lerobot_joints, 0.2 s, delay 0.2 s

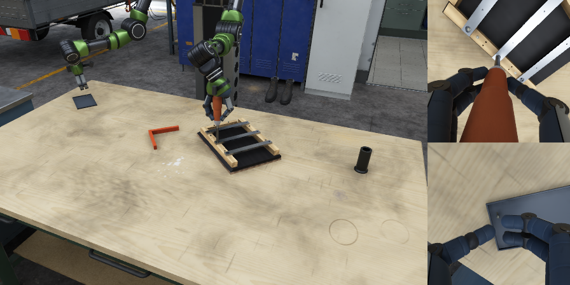R joints 27 24 65 -39 -108 -80, 477 -493 53, -12 9 -99, 72 69 -3, 7, tips 0 -13 130, 12 11 131, -12 11 131. L joints 5 38 61 -39 -91 -100, 696 341 160, 3 -1 -100, 5 100 -1, 19, tips 0 16 144, 12 -22 146, -12 -18 146. Torso joints 658. Base. Camera 1759 776 764, -78 -33 -53, -39 92 0
{"right_j1.pos": 27.1, "right_j2.pos": 24.4, "right_j3.pos": 65.2, "right_j4.pos": -38.6, "right_j5.pos": -108.3, "right_j6.pos": -80.1, "right_grip.pos": 6, "right_thumb_x.pos": 0.0, "right_thumb_y.pos": -12.7, "right_thumb_z.pos": 129.6, "right_index_x.pos": 11.5, "right_index_y.pos": 11.5, "right_index_z.pos": 130.9, "right_middle_x.pos": -11.5, "right_middle_y.pos": 11.4, "right_middle_z.pos": 131.1, "left_j1.pos": 4.9, "left_j2.pos": 38.0, "left_j3.pos": 61.3, "left_j4.pos": -39.0, "left_j5.pos": -90.8, "left_j6.pos": -100.5, "left_grip.pos": 15, "left_thumb_x.pos": 0.0, "left_thumb_y.pos": 16.0, "left_thumb_z.pos": 143.9, "left_index_x.pos": 11.5, "left_index_y.pos": -21.6, "left_index_z.pos": 146.0, "left_middle_x.pos": -11.5, "left_middle_y.pos": -18.1, "left_middle_z.pos": 145.6, "t1.pos": 657.8, "forward.pos": 0.0, "left.pos": 0.0, "turn_left.pos": 0.0}

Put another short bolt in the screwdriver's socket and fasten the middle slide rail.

{"right_j1.pos": 27.1, "right_j2.pos": 24.4, "right_j3.pos": 65.2, "right_j4.pos": -38.6, "right_j5.pos": -108.3, "right_j6.pos": -80.1, "right_grip.pos": 6, "right_thumb_x.pos": 0.0, "right_thumb_y.pos": -12.7, "right_thumb_z.pos": 129.5, "right_index_x.pos": 11.5, "right_index_y.pos": 10.8, "right_index_z.pos": 131.0, "right_middle_x.pos": -11.5, "right_middle_y.pos": 11.5, "right_middle_z.pos": 131.1, "left_j1.pos": 4.9, "left_j2.pos": 38.0, "left_j3.pos": 60.6, "left_j4.pos": -39.0, "left_j5.pos": -90.3, "left_j6.pos": -100.1, "left_grip.pos": 3, "left_thumb_x.pos": 0.0, "left_thumb_y.pos": -4.1, "left_thumb_z.pos": 134.9, "left_index_x.pos": 11.5, "left_index_y.pos": -3.2, "left_index_z.pos": 139.7, "left_middle_x.pos": -11.5, "left_middle_y.pos": -3.2, "left_middle_z.pos": 139.6, "t1.pos": 657.9, "forward.pos": 0.0, "left.pos": -0.1, "turn_left.pos": 0.0}
